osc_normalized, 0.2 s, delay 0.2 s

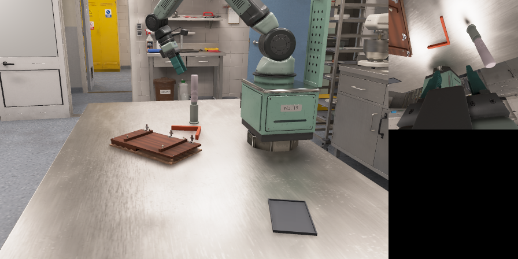R 328 -249 262, -43 14 -89, -30 -95 0, 62. Camera 513 1210 443, -16 -94 -29, -99 16 0

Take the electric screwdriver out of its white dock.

[-0.092, -0.129, 0.011, -0.063, -0.135, -0.167, -0.31]
